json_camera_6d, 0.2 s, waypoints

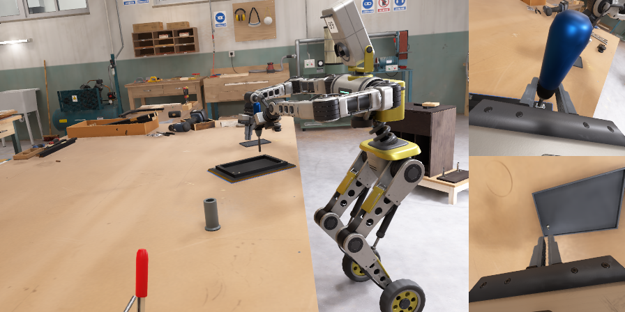R 71 -95 2155, -8 98 19, 92 0 40, 7. L 108 -134 1863, -33 30 89, 90 -18 40, 34. Base. Camera 521, -8 -96 -26
{"right": {"position": [0.071, -0.095, 2.155], "rotation": [-0.391, -0.209, 0.896, 0.916, 0.000, 0.400], "gripper": 0.007}, "left": {"position": [0.108, -0.134, 1.863], "rotation": [-0.284, -0.935, 0.210, 0.899, -0.183, 0.399], "gripper": 0.034}, "base": [0.000, 0.000, 0.000]}

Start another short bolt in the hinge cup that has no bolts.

{"right": {"position": [0.071, -0.088, 2.157], "rotation": [-0.394, -0.209, 0.895, 0.915, 0.001, 0.403], "gripper": 0.008}, "left": {"position": [0.108, -0.135, 1.862], "rotation": [-0.287, -0.934, 0.211, 0.897, -0.184, 0.403], "gripper": 0.024}, "base": [0.000, 0.000, 0.000]}
